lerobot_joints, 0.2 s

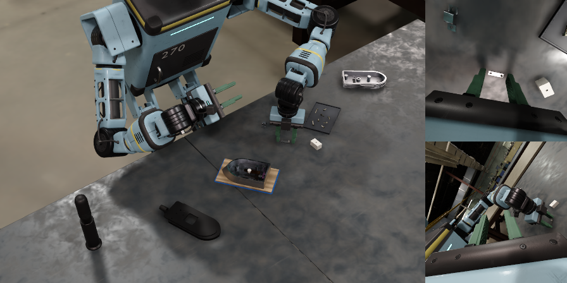R joints 58 24 -18 113 107 -65 1, 463 -54 1061, 0 100 0, 71 0 -70, 32. L joints 105 32 -98 98 77 -77 21, 493 139 777, 0 -1 -100, 74 68 -1, 42. Torso joints 397. Base. Camera 1573 -868 2164, -61 40 -69, 58 81 -4
{"right_j1.pos": 57.8, "right_j2.pos": 24.4, "right_j3.pos": -17.6, "right_j4.pos": 113.3, "right_j5.pos": 107.2, "right_j6.pos": -65.4, "right_j7.pos": 0.9, "right_grip.pos": 29, "left_j1.pos": 105.0, "left_j2.pos": 32.5, "left_j3.pos": -97.9, "left_j4.pos": 98.4, "left_j5.pos": 77.3, "left_j6.pos": -77.2, "left_j7.pos": 20.7, "left_grip.pos": 38, "t1.pos": 396.9, "forward.pos": 0.0, "left.pos": 0.0, "turn_left.pos": 0.0}

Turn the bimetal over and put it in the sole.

{"right_j1.pos": 57.8, "right_j2.pos": 24.4, "right_j3.pos": -17.6, "right_j4.pos": 113.3, "right_j5.pos": 107.2, "right_j6.pos": -65.3, "right_j7.pos": 0.9, "right_grip.pos": 29, "left_j1.pos": 104.5, "left_j2.pos": 32.3, "left_j3.pos": -98.0, "left_j4.pos": 98.1, "left_j5.pos": 76.8, "left_j6.pos": -76.8, "left_j7.pos": 20.7, "left_grip.pos": 38, "t1.pos": 396.9, "forward.pos": 0.0, "left.pos": 0.0, "turn_left.pos": 0.0}
